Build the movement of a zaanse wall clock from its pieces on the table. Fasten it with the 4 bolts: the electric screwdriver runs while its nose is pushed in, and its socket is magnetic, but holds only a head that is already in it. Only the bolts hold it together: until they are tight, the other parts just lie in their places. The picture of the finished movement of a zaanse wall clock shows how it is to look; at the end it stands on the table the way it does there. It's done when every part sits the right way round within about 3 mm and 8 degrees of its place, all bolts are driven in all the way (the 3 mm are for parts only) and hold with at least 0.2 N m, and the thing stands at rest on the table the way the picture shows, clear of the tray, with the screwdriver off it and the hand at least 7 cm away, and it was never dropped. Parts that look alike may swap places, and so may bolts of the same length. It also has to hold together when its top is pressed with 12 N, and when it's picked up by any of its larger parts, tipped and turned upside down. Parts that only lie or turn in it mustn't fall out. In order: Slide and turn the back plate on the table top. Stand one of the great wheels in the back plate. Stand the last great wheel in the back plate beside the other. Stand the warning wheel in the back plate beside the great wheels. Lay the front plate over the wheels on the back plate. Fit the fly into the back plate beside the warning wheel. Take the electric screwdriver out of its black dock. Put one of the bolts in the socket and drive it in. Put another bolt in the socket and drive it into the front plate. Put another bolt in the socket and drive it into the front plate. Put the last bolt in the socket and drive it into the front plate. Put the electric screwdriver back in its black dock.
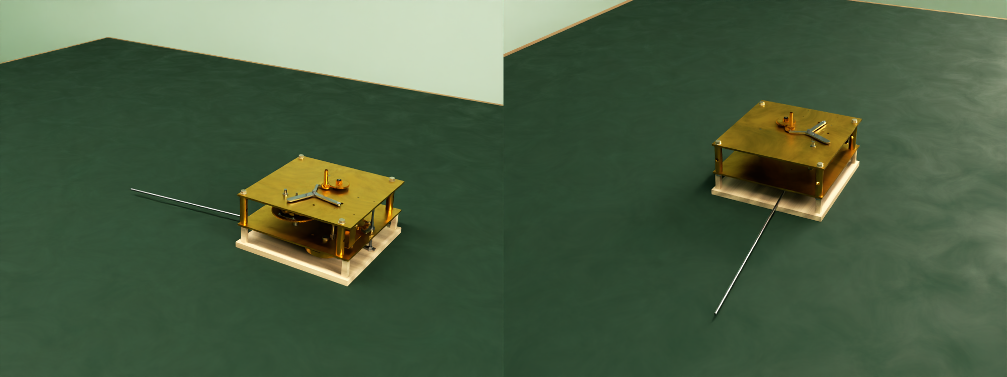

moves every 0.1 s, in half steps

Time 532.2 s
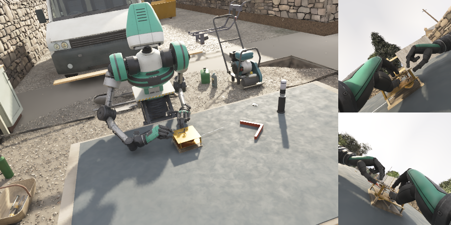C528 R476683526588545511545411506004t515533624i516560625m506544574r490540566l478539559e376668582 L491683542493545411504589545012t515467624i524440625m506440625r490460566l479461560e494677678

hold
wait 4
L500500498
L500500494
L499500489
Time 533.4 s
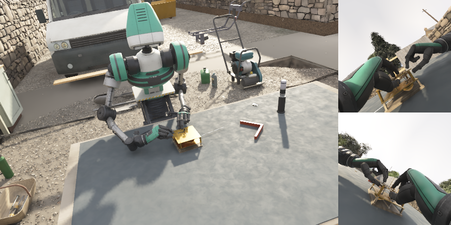C528 R476683526588545511545411506004t515533624i516560625m506544574r490540566l478539559e376668582 L491683537493545411504589545012t515467624i524440625m506440625r490460566l479461560e494679675

L499500489
L498500493
hold
L499500498
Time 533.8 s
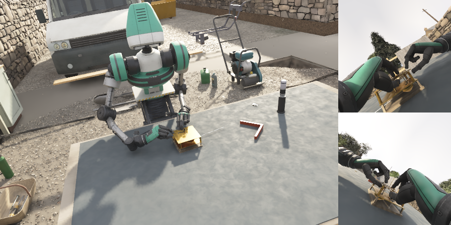C528 R476683526588545511545411506004t515533624i516560625m506544574r490540566l478539559e376668582 L490683536493545411504589545012t515467624i524440625m506440625r490460566l479461560e494679673

L499500498
L497500497
R500500500 L497500497
L497500497
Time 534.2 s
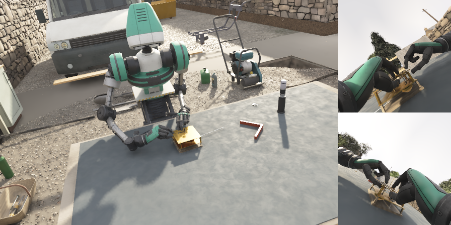C528 R476683526588545511545411506004t515533624i516560625m506544574r490540566l478539559e376668582 L490683536493545411504589545012t515467624i524440625m506440625r490460566l479461560e494680672

L499498496t500500501
L499498496
hold
L498500500t500499500
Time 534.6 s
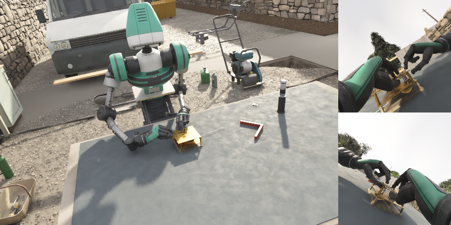C528 R476683526588545511545411506004t515533624i516560625m506544574r490540566l478539559e377668582 L490683535493545411504589545013t515467625i524440625m506440625r490460566l479461560e494680672

hold
L500500502t500499499
hold
L501500502
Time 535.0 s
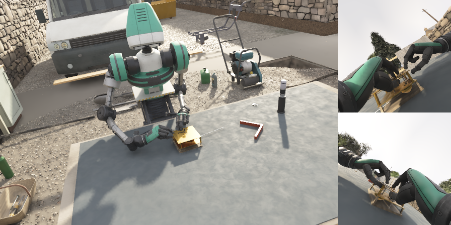C528 R476683526588545511545411506004t515533624i516560625m506544574r490540566l478539559e377668582 L490683535493545411504589545012t515467624i524440625m506440625r490460566l479461560e494680672

L503500503
hold
hold
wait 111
R498498500 L500498502
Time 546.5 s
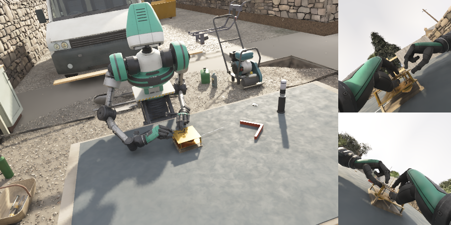C528 R476683526588545511545411506004t515533624i516560625m506544574r490540566l478539559e377668582 L490683535493545411504589545012t515466624i524440625m506440625r490460566l479461560e494680672

R494498499 L501498504
R488486499 L501500513
R481472501 L503500521
R477454500 L502492532
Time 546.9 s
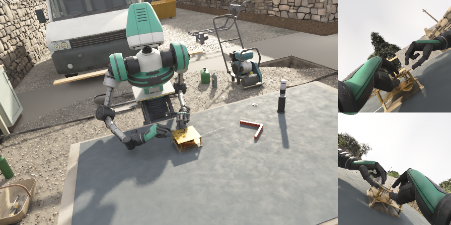C528 R473679526588545511545411506004t515533624i516560625m506544574r490540566l478539559e374667582 L490683538493545411504589545012t515466624i524440625m506440625r490460566l479461560e493679674

R476444498e480494507 L502482540
R480446497 L502462540
R488460499 L503442536
R494478499 L503440528500502502500
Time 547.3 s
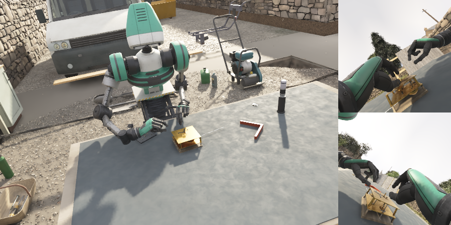C528 R470670525588546511545411506004t515533624i516560625m506544574r490540566l478539559e370666583 L491674546493545411504589545012t515466624i524440625m506440625r490460566l479461560e497676682

L501452519
L501472511
hold
hold
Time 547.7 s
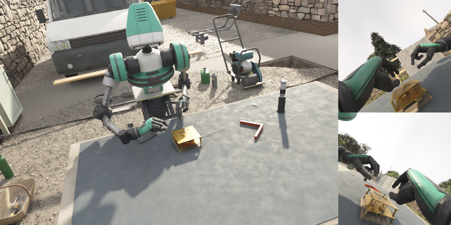C528 R470669525588545511545411506004t515533624i516560625m506544574r490540566l478539559e370666583 L491669548492545411503589545012t515466624i524440625m506440625r490460566l479461560e504675685

hold
hold
hold
L500498500
hold
hold
hold
hold
hold
hold
L500500500
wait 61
R500498500
R500490500 L498496500500502500500
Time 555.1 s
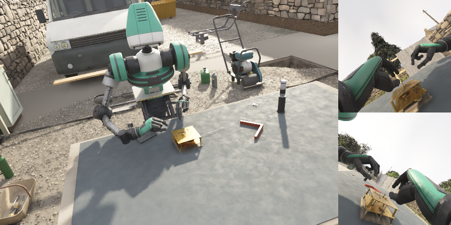C528 R470669525588545511545411506004t515533624i516560625m506544574r490540566l478539559e370666583 L491669548492545411503589545012t515466624i524440625m506440625r490460566l479461560e503675685

R500478500 L494490499498506500500
R500462502 L489482495494512500500
R500452502 L483474494489518501500
R500448500 L475470492487526501500e559508472
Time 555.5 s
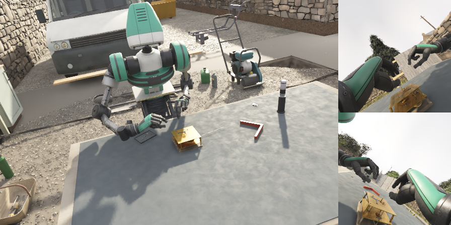C528 R470663525588545511545411506004t515533624i516560625m506544574r490540566l478539559e368664582 L488666547485542410506591541012t515466624i524440625m506440625r490460566l479461560e509676683

R500452500 L471466491485530500500
R500462500 L473466491488534499500
R500472500 L475468494490534498500
L476470496493536496500e596488446
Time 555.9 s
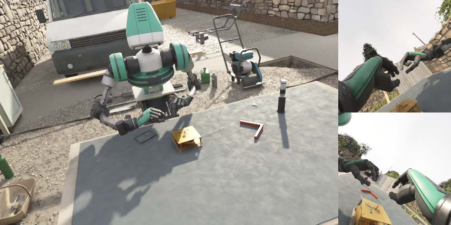C528 R470655525588546511545411506004t515533624i516560625m506544574r490540566l478539559e367662581 L482659545465534413515594531012t515466624i524440625m506440625r490460566l479461560e524677674

L478474498497536495500
R500500500 L482482499502536492500
L487486501504534491500
L493490504507534489500e579456450
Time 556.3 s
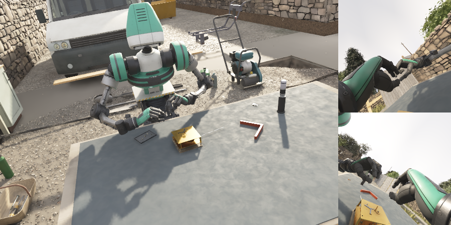C528 R470654525588545511545411506004t515533624i516560625m506544574r490540566l478539559e367662581 L477655546446536424527593525012t515466624i524440625m506440625r490460566l479461560e544671663

L497494505510532486500
L503498505515530483500
L512500503517526482500
L520502501520522478500
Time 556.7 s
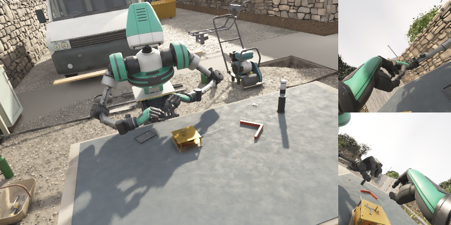C528 R470654525588545511545411506004t515533624i516560625m506544574r490540566l478539559e367662581 L477655547436549440542587526012t515466624i524440625m506440625r490460566l479461560e560658653

L525506500522518477500
L532506498526512478500
L538504497526508478500
L545502495527504476500
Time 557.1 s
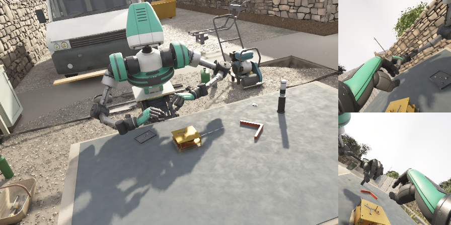C528 R470654525588545511545411506004t515533624i516560625m506544574r490540566l478539559e367662581 L484657547440568456558574536012t515466624i524440625m506440625r490460566l479461560e571641646

L551500494529500476500
L559498494529494476500
L563496495529490476500
L563492495526488478500
